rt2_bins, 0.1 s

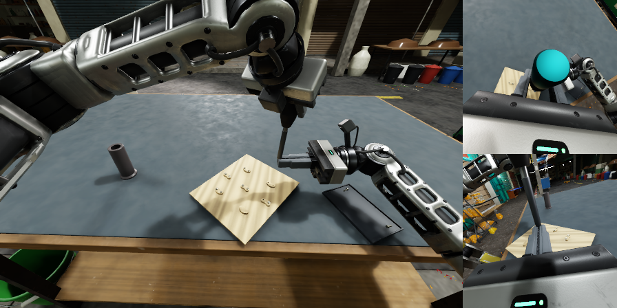R 459 -104 108, 0 100 -7, 100 0 0, 2. L 465 -98 242, 58 -41 -70, -57 -82 0, 35. Base. Camera 127 4 380, 79 4 -61, 5 -100 0

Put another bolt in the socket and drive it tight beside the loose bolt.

0 128 128 128 128 128 128 247 129 128 127 128 128 128 255 128 128 128
